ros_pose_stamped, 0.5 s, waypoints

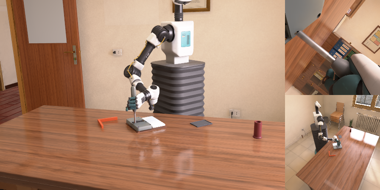R 243 -616 147, -44 -89 -11, 89 -42 -15, 0, tips 35 64 103, 20 38 68, 5 37 68, -9 33 64, -22 31 61. Base. Camera 1779 -1394 653, -83 49 -25, 52 85 -4
pose: {position: {x: 0.2434, y: -0.6159, z: 0.1469}, orientation: {x: 0.601, y: 0.442, z: -0.591, w: 0.306}}
gripper: {position: 0.0000}
thumb: {thumb_x: 0.0350, thumb_y: 0.0637, thumb_z: 0.1026}
index: {index_x: 0.0200, index_y: 0.0377, index_z: 0.0677}
middle: {middle_x: 0.0055, middle_y: 0.0365, middle_z: 0.0678}
ring: {ring_x: -0.0094, ring_y: 0.0327, ring_z: 0.0637}
little: {little_x: -0.0220, little_y: 0.0310, little_z: 0.0615}
base: {forward: 0.0000, left: 0.0000, turn_left: 0.000}

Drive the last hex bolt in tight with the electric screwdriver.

pose: {position: {x: 0.2420, y: -0.6221, z: 0.1449}, orientation: {x: 0.603, y: 0.443, z: -0.589, w: 0.305}}
thumb: {thumb_x: 0.0338, thumb_y: 0.0656, thumb_z: 0.1012}
index: {index_x: 0.0211, index_y: 0.0455, index_z: 0.0586}
middle: {middle_x: 0.0049, middle_y: 0.0455, middle_z: 0.0578}
ring: {ring_x: -0.0102, ring_y: 0.0426, ring_z: 0.0525}
little: {little_x: -0.0210, little_y: 0.0388, little_z: 0.0472}
base: {forward: 0.0000, left: 0.0002, turn_left: -0.001}
